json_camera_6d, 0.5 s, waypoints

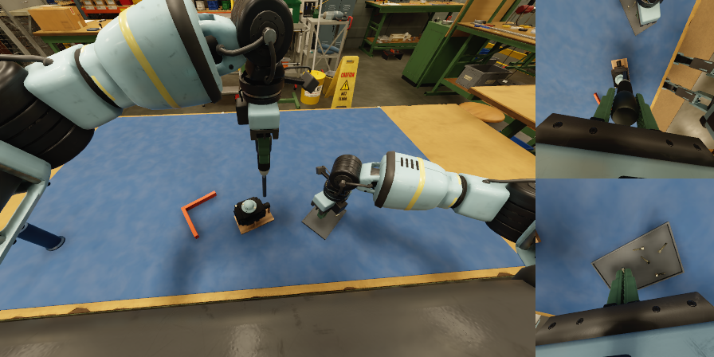R 185 121 608, -6 66 75, 85 -37 38, 2. L -9 -59 390, 0 65 76, 8 76 -64, 35. Base. Head -4 50. Camera 1341, 0 -64 -77
{"right": {"position": [0.185, 0.121, 0.608], "rotation": [-0.526, -0.661, 0.535, 0.849, -0.365, 0.383], "gripper": 0.002}, "left": {"position": [-0.009, -0.059, 0.390], "rotation": [0.997, -0.059, 0.048, 0.076, 0.762, -0.644], "gripper": 0.035}, "base": [0.000, 0.000, 0.000], "head": [-0.071, 0.872]}

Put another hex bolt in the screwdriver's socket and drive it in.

{"right": {"position": [0.146, 0.098, 0.586], "rotation": [-0.729, -0.670, 0.136, 0.492, -0.376, 0.785], "gripper": 0.000}, "left": {"position": [0.034, -0.065, 0.394], "rotation": [0.997, -0.059, 0.047, 0.076, 0.764, -0.641], "gripper": 0.000}, "base": [0.000, 0.000, 0.000], "head": [-0.071, 0.872]}
